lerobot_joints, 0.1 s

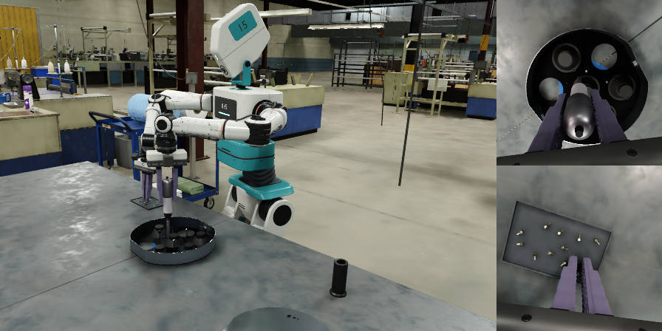R joints 88 39 -114 103 -102 62 -137, 450 -170 776, 8 4 -100, 42 -91 0, 8. L joints 88 49 -86 91 -91 93 -60, 504 278 926, 1 1 -100, -98 20 -1, 36. Torso joints 353. Base. Camera 932 1531 1409, -49 -83 -27, -86 50 3
{"right_j1.pos": 87.9, "right_j2.pos": 38.8, "right_j3.pos": -114.2, "right_j4.pos": 103.4, "right_j5.pos": -101.9, "right_j6.pos": 61.8, "right_j7.pos": -136.7, "right_grip.pos": 7, "left_j1.pos": 88.3, "left_j2.pos": 49.4, "left_j3.pos": -86.3, "left_j4.pos": 91.2, "left_j5.pos": -91.1, "left_j6.pos": 92.7, "left_j7.pos": -59.6, "left_grip.pos": 28, "t1.pos": 353.0, "forward.pos": 0.0, "left.pos": 0.0, "turn_left.pos": 0.0}

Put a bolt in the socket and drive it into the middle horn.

{"right_j1.pos": 87.7, "right_j2.pos": 38.8, "right_j3.pos": -114.3, "right_j4.pos": 103.2, "right_j5.pos": -101.9, "right_j6.pos": 61.6, "right_j7.pos": -136.7, "right_grip.pos": 7, "left_j1.pos": 88.0, "left_j2.pos": 49.6, "left_j3.pos": -86.2, "left_j4.pos": 90.9, "left_j5.pos": -90.8, "left_j6.pos": 92.2, "left_j7.pos": -60.0, "left_grip.pos": 0, "t1.pos": 352.7, "forward.pos": -0.1, "left.pos": 0.1, "turn_left.pos": 0.0}
